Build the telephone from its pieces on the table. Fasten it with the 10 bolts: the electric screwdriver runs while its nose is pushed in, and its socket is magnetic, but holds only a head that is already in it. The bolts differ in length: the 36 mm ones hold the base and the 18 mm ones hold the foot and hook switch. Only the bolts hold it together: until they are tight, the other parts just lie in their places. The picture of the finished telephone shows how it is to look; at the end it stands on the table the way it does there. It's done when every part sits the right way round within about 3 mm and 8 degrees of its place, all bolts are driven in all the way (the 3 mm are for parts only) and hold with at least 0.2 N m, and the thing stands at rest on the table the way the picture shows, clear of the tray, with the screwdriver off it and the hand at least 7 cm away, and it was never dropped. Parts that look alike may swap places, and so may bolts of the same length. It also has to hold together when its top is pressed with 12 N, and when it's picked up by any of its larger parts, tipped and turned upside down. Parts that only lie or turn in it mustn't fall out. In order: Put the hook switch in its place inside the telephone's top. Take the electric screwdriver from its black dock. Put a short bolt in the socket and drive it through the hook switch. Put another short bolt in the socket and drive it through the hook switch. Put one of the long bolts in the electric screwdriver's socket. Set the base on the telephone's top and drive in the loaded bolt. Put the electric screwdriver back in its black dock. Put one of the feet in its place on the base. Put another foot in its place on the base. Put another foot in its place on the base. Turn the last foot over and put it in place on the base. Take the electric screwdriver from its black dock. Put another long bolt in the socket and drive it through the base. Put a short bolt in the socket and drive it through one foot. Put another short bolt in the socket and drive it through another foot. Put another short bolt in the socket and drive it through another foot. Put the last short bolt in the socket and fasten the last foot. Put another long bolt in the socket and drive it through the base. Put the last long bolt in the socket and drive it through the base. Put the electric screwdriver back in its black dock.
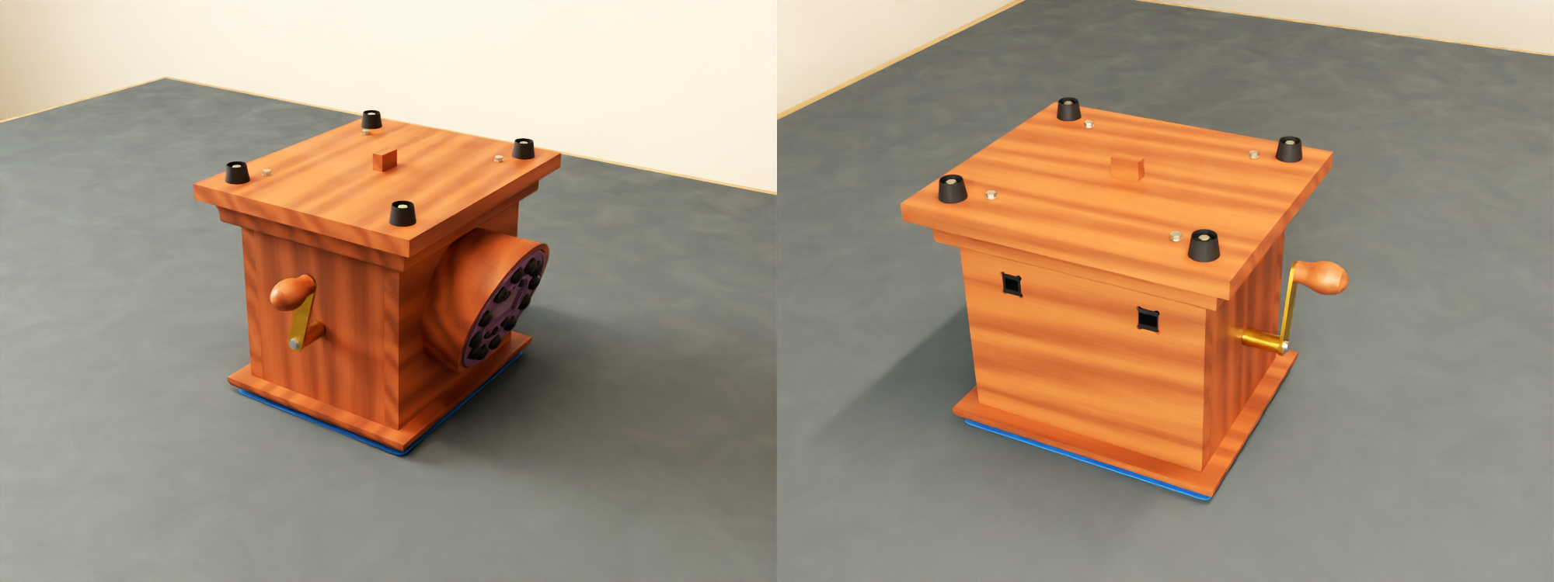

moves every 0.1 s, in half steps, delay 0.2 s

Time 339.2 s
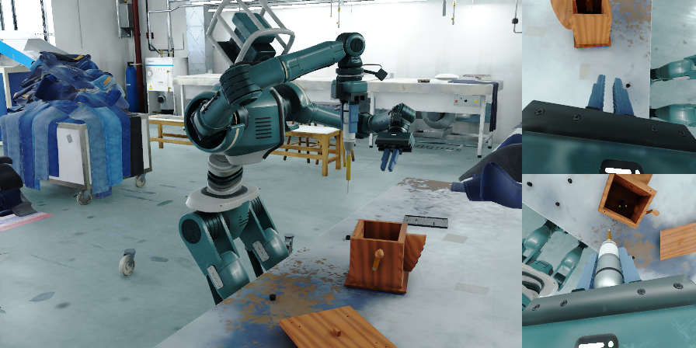C514 R553559599498600500531500405031e487526578 L594600666466575442418506556014e591581766

R414488431e413514479 L499472589557510463500
R417488433e415508489 L500476576550510467500e510450490
R421490438 L501480564542508473500e507448493
R433494451 L500484544528506482500
R449496461 L498490526517504491500e501472499
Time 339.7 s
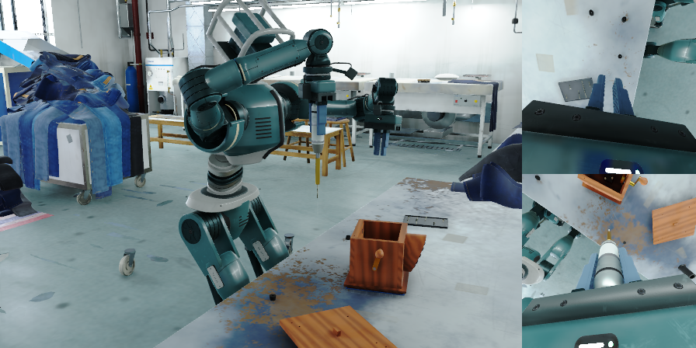C514 R531556581498600500531501405031e464528572 L594593690494599489424503565014e595566765

R465498473 L499498513510502495500
R478496482
R488498492
hold
hold
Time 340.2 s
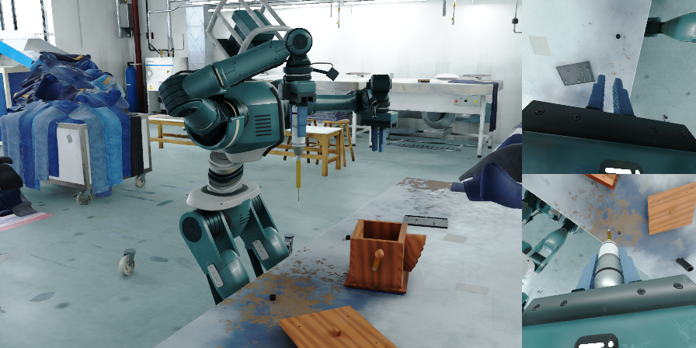C514 R520556573498600500531501405031e452531571 L594591694501600500426501567014e595559765

hold
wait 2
B500498500
B500496500
B500493500
B500491500
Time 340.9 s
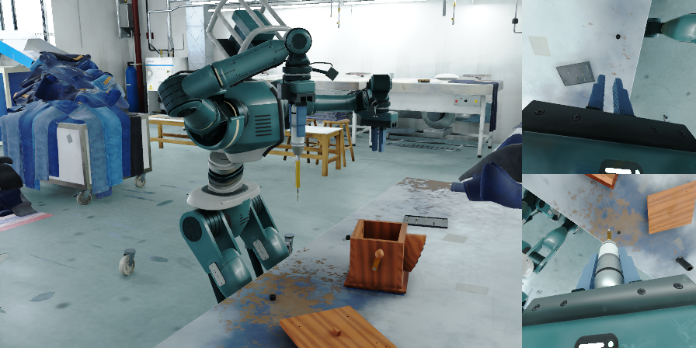C514 R520556573498600500531500405031e452531571 L594591694501600500426501567014e595559764

B500489500
B500487500
B500485500
B499483500
B499481500
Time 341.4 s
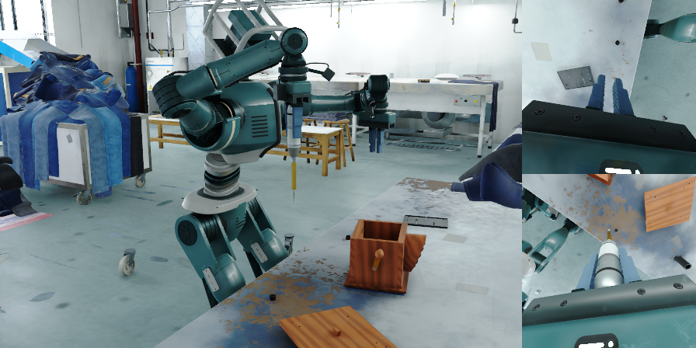C514 R517556568498600500531500405031e449531567 L591591689501600500426501567014e593559760

B500479500
B500477500
B500475500
B499473500
B499471500
